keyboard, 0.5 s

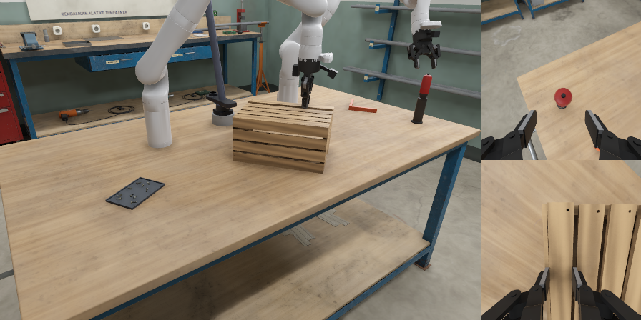R 234 349 1198, 0 100 0, -31 0 -95, 32. L 801 286 1521, 6 85 -52, -99 0 -12, 71. Camera 534, 0 44 90, 100 0 0

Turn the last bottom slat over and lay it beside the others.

R> f1 w3 z14 L> x1
